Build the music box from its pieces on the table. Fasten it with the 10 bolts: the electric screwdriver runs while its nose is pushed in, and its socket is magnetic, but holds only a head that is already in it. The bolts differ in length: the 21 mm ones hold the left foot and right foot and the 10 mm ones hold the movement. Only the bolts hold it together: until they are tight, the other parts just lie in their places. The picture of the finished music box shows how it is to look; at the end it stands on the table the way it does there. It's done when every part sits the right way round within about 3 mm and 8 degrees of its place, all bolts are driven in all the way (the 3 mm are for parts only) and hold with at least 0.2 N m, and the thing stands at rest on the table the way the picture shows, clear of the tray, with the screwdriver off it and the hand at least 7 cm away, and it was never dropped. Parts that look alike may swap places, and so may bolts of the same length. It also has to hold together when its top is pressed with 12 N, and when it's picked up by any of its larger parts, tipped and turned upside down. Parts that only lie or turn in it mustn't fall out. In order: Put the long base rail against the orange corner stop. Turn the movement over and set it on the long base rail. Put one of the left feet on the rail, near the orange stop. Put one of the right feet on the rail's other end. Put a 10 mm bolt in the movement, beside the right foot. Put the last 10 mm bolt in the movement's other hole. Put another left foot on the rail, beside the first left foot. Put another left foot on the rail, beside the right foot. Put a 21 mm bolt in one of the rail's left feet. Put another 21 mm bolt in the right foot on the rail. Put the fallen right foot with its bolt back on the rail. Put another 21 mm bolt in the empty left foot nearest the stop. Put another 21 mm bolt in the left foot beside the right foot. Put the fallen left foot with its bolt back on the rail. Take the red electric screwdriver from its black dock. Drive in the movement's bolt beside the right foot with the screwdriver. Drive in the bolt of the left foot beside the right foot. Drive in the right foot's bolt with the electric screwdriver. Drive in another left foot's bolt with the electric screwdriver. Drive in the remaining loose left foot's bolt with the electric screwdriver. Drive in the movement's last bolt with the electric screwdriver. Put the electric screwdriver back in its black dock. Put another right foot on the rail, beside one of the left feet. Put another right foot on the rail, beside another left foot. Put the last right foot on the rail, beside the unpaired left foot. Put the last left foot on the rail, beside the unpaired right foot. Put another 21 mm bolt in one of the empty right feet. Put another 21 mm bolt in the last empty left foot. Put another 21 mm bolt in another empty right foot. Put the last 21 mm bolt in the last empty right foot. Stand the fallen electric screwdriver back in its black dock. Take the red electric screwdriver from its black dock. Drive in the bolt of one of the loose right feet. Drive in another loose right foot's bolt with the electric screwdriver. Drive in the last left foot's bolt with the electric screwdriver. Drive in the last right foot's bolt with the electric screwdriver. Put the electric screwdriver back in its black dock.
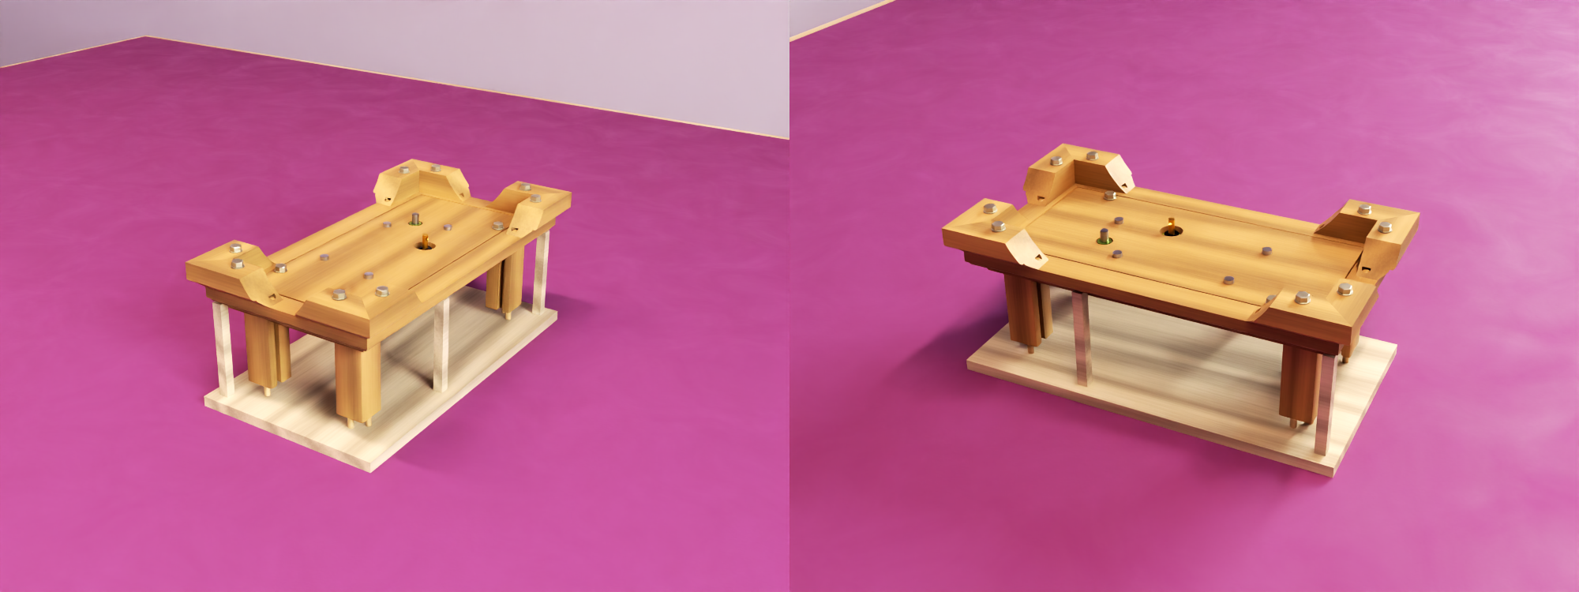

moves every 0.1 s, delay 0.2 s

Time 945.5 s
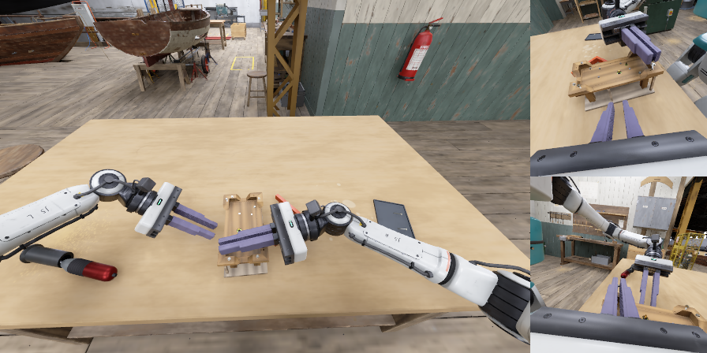C544 R472603298403509479479501598006e597592268 L460623320576564497494501400020e373568257

R500503500
R500503500
hold
hold
hold
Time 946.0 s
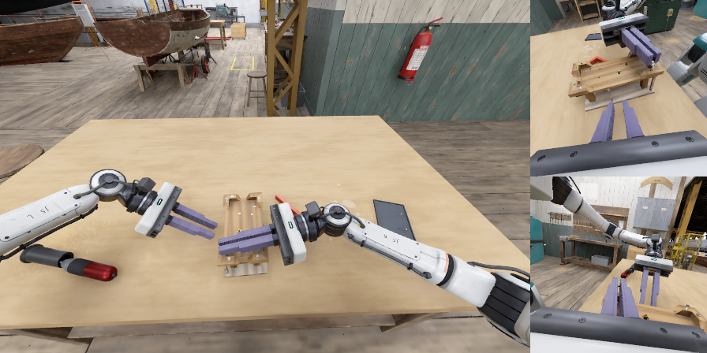C544 R471604299403508479479500598006e597593268 L460623320576564497495501400020e372568257

hold
R500502500
R500500500
R501498500
hold
R501499500
R501501500
R500503500
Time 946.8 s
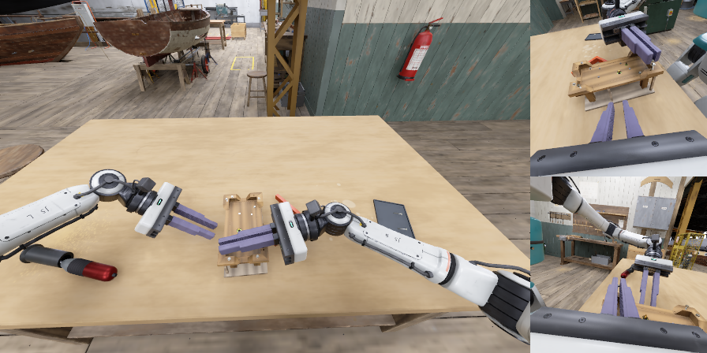C544 R472603298403509479479501598006e597592268 L460623320576564497494501400020e373568257

R500504500
R500503500
hold
hold
hold
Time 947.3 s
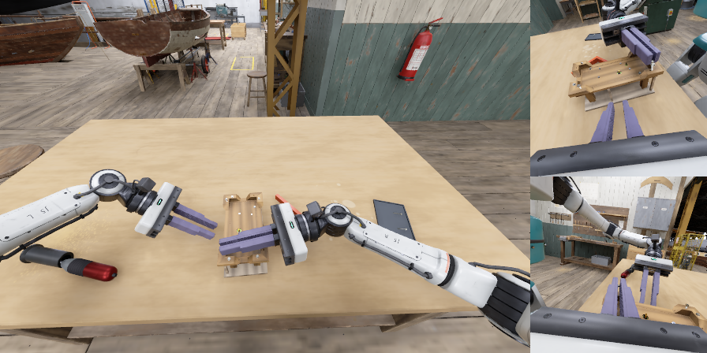C544 R472604299403509479479501598006e597593268 L460623320576564497495501400020e372568257

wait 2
R500500500
R499499500
R499498501
R499498501
R499501500
hold
R500503500
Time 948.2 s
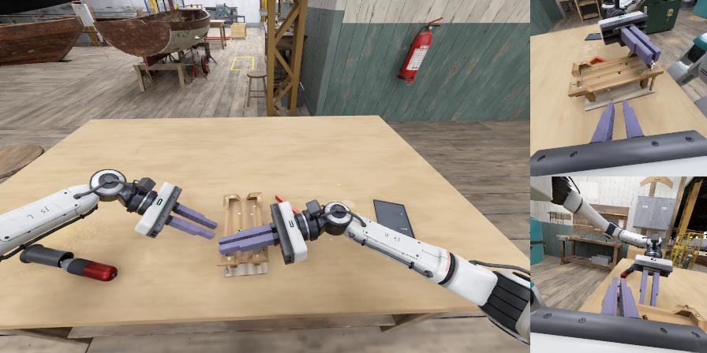C544 R472603299403509479479501598006e597592268 L460623320576564497494501400020e373568257

R500503500
hold
hold
hold
hold
hold
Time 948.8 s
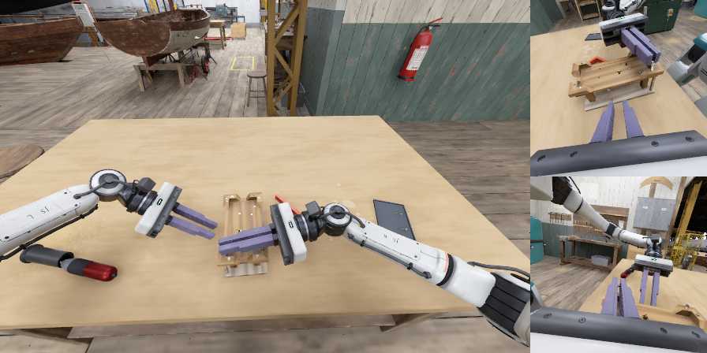C544 R472604299403509479479500598006e597593268 L460623320576564497495501400020e372568257

R500501500
R500499500
R500498500
R501498499
hold
R501502500
R500503500
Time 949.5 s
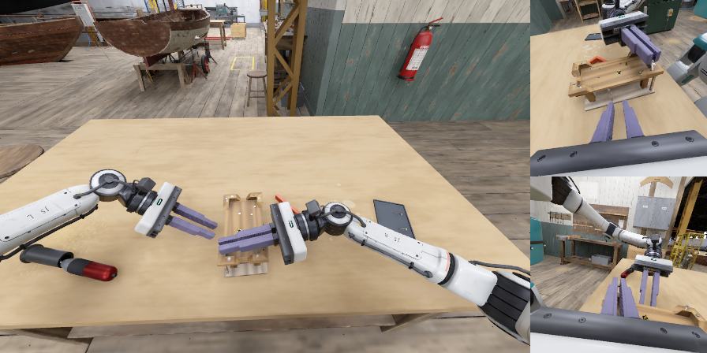C544 R472603298403509479479501598006e597592268 L460623320576564497494501400020e373568257

R500503500
hold
hold
R499503500
hold
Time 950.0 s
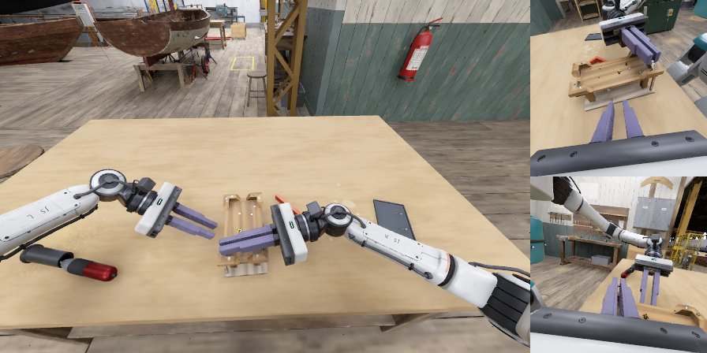C544 R472604298403509479479500598006e597593268 L460623320576564497495501400020e372568257

hold
R500502500
R500500500
R500498500
hold
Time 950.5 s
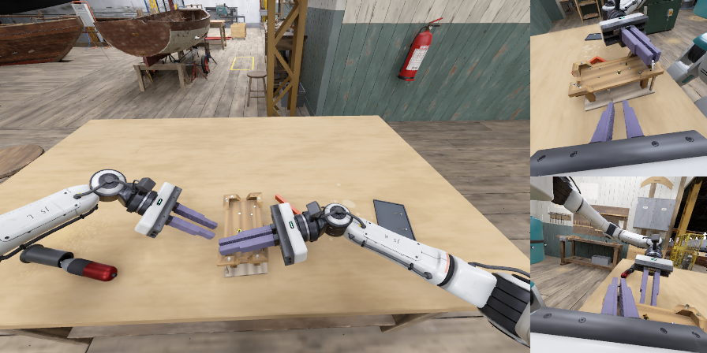C544 R472604298403509479479501598006e597592268 L460623320576564497495501400020e372568257

R500499501
R500501501
R500502501
R500503500
R499503500
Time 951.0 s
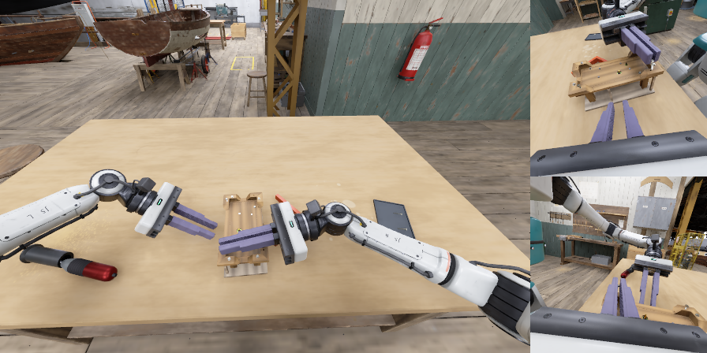C544 R472604299403509479479501598006e597592268 L460623320576564497494501400020e373568257

hold
hold
R500503500
hold
hold
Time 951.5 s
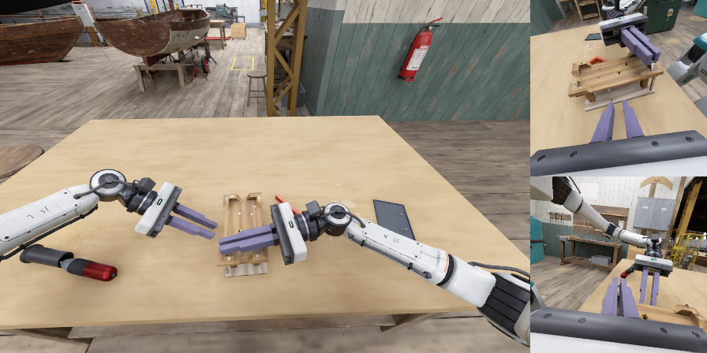C544 R472604299403509479479501598006e597593268 L460623320576564497495501400020e372568257

R500502500
R500499500
R500498499
R499498499
R499500499
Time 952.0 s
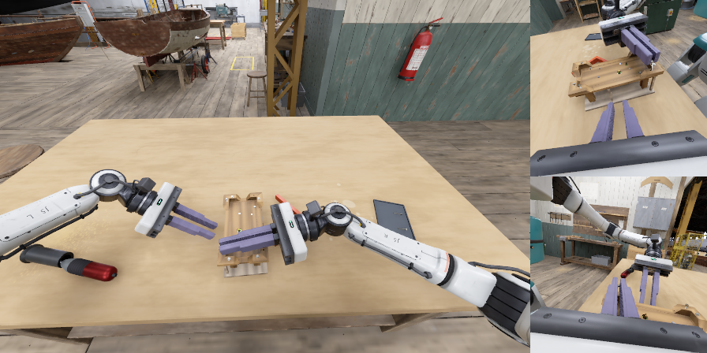C544 R472604299403509479479501598006e597592268 L460623320576564497495501400020e372568257

R500501499
R500503499
R500503500
R500503500
hold
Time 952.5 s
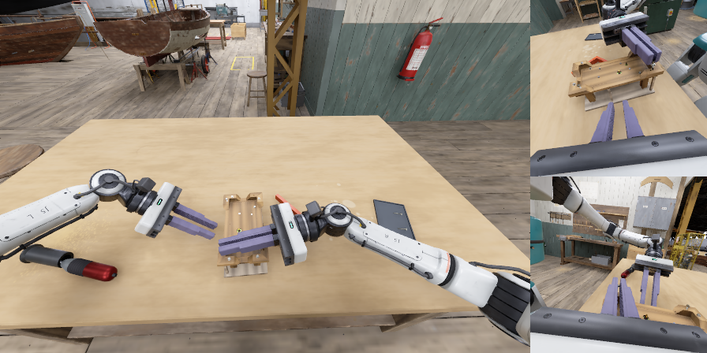C544 R472604298403509479479500598006e597593268 L460623320576564497494501400020e373568257

hold
hold
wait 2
R500500500
R500498500
R499498501
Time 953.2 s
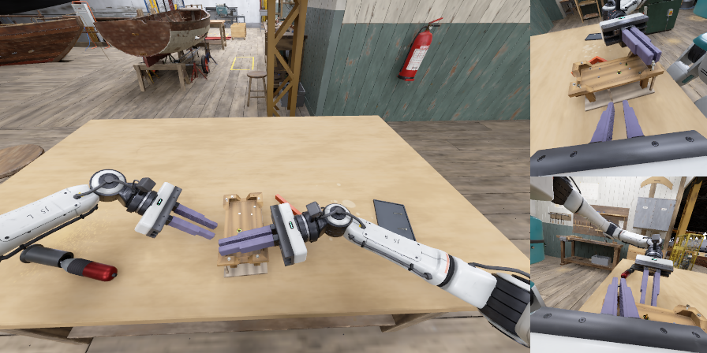C544 R472604298403509479479501598006e597593268 L460623320576564497495501400020e372568257

R499499502
R499501501
R499502500
R500503500
R500503500
